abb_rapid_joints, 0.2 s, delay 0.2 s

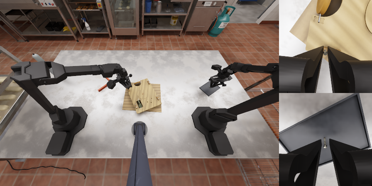R joints -23 0 130 0 50 147, 328 -582 793, 0 0 -100, -18 98 0, 12. L joints 57 17 98 0 55 0, 305 88 830, 10 -15 -98, -84 -54 0, 6. Head 0 60. Camera -93 0 1412, 50 0 -87, 0 -100 0
T_ROB_R: MoveAbsJ [-22.7,0.0,129.6,-0.1,50.3,147.0], vmax, fine, tool0;
T_ROB_R: g_MoveTo 12.1;
T_ROB_L: MoveAbsJ [57.4,17.2,97.9,0.0,54.7,0.0], vmax, fine, tool0;
T_ROB_L: g_MoveTo 6.0;
Set_head [0.0,59.9];

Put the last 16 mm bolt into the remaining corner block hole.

T_ROB_R: MoveAbsJ [-22.7,0.0,129.7,-0.1,50.3,147.0], vmax, fine, tool0;
T_ROB_L: MoveAbsJ [57.4,17.3,98.2,0.0,54.3,0.0], vmax, fine, tool0;
T_ROB_L: g_MoveTo 0.0;
